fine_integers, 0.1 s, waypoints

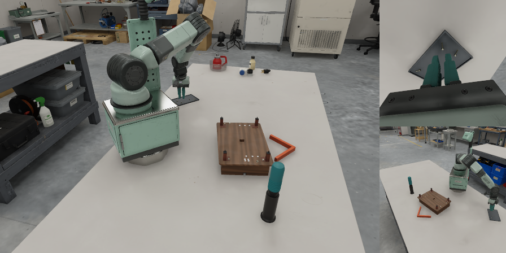R -367 358 46, -12 7 -99, -54 -84 1, 13. Camera 920 -245 697, -76 39 -52, 46 89 -2
-36733,35839,4647,-29777,8728,2021,1287

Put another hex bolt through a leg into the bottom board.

-36799,35768,4457,-29762,9863,398,1286
